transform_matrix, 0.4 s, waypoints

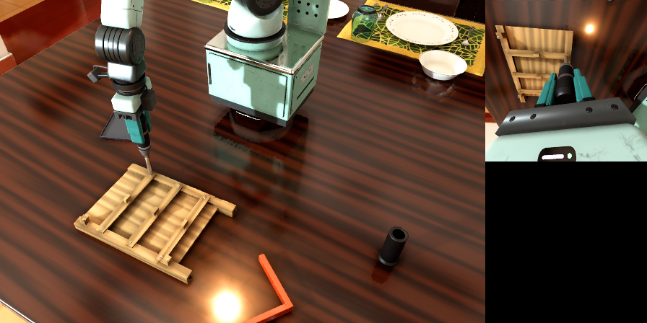R 398 -109 171, 0 1 -100, -96 -28 0, 31. Camera 919 451 813, -61 -34 -71, -49 87 0
matrix: 0.282 -0.959 -0.001 0.398 -0.959 -0.282 0.005 -0.109 -0.005 0.000 -1.000 0.171; gripper: 0.031

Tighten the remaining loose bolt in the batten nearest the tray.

matrix: 0.282 -0.960 -0.002 0.398 -0.960 -0.282 0.003 -0.109 -0.003 0.001 -1.000 0.167; gripper: 0.000
